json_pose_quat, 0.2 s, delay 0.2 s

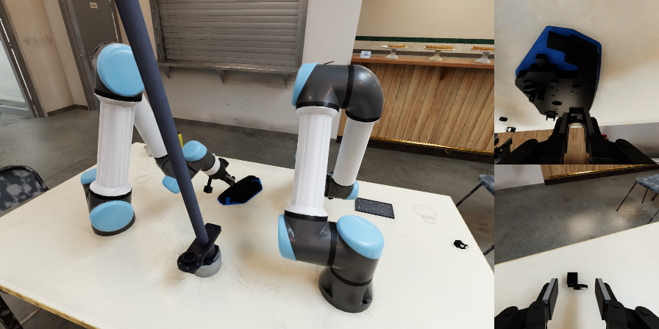R 593 -297 63, 73 -24 -64, -32 -95 -1, 46. L 374 75 77, 62 -20 -76, 31 95 0, 18. Camera -506 -309 682, 83 28 -48, 33 -94 1
{"right": {"position": [0.593, -0.297, 0.063], "rotation": [0.065, 0.895, -0.147, 0.417], "gripper": 0.046}, "left": {"position": [0.374, 0.075, 0.077], "rotation": [0.341, 0.146, 0.927, -0.056], "gripper": 0.018}}

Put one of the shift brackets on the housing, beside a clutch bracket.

{"left": {"position": [0.376, 0.073, 0.052], "rotation": [0.341, 0.151, 0.926, -0.054], "gripper": 0.000}}
